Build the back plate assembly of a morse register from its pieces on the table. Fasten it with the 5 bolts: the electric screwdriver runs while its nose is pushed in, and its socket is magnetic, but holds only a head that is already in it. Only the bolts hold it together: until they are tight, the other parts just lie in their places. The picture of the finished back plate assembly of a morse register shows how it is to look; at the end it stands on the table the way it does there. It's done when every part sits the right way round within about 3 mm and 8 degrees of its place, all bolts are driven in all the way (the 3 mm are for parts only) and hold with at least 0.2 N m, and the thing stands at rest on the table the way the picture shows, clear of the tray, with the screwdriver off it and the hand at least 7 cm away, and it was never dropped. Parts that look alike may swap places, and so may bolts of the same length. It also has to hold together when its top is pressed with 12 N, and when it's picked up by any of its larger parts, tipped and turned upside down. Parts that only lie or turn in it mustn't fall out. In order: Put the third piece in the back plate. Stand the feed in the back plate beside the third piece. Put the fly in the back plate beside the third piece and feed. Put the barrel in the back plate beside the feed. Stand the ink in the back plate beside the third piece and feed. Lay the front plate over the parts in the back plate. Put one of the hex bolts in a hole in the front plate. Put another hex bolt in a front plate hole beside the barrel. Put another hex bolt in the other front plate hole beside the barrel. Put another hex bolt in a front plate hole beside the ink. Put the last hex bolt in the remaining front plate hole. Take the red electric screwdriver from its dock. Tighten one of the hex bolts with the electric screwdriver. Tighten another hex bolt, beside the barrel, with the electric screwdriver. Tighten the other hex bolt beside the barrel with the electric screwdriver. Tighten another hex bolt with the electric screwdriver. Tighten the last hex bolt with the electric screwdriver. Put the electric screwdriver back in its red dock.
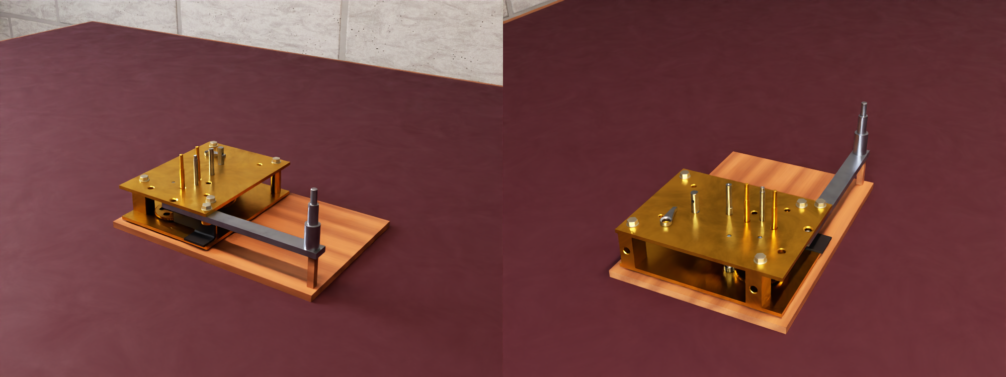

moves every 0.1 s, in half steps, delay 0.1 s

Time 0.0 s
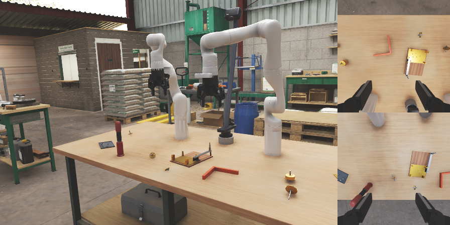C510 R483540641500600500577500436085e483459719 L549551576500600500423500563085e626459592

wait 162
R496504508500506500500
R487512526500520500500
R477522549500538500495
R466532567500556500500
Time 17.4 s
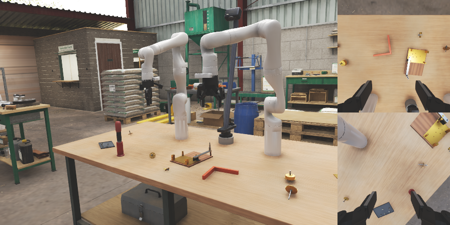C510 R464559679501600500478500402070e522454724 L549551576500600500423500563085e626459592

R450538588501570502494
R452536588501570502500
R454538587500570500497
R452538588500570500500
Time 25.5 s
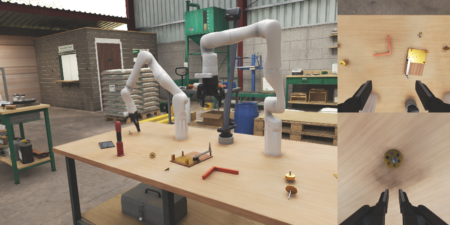C510 R432623776523597506474500596022e456480759 L549551576500600500423500563085e626459592

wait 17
R500502503499496498500
R499506506499492498500
R499512508499488498500
R500514510496486498500
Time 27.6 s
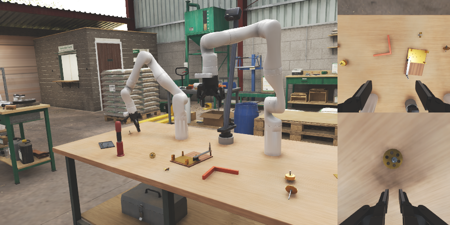C510 R432624777523597507469501595022e456481760 L549551576500600500423500563085e626459592

R501514512494484499500
R500514513494482499500
R499512508497484500500
R499510508497488500500
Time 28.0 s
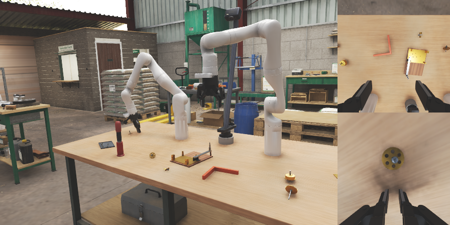C510 R432626779523597506459504591022e455483763 L549551576500600500423500563085e626459592

R499508506499492498500
hold
hold
hold
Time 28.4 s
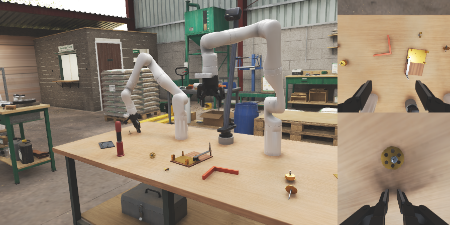C510 R431626780523597507454505589021e455483764 L549551576500600500423500563085e626459592

hold
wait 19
R503508495500504500500
R504508492501510502500
R506508485503518500500
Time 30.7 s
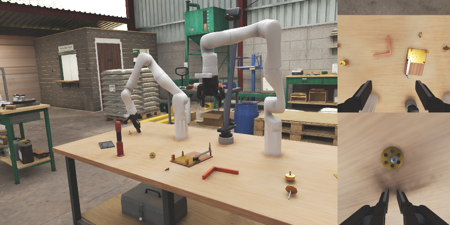C510 R431626779523597507456504590021e455483764 L549551576500600500423500563085e626459592

R508510481503522500500
R510510480503522500500
R511510481503520500500
R512510483502514499500
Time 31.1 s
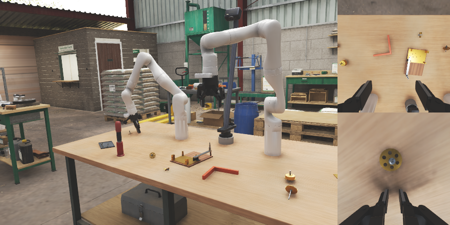C510 R432626778522597507468500595023e455482761 L549551576500600500423500563085e626459592

hold
hold
hold
hold
hold
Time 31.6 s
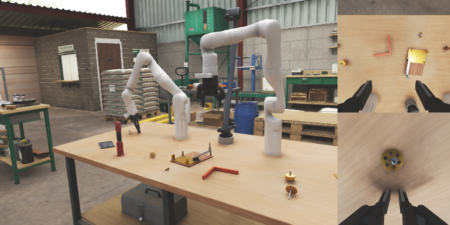C510 R432626776522597507473499596021e454481759 L549551576500600500423500563085e626459592

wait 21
R506508495
R503498495
R499484493
R485466491502508499500
R469456489504516502500
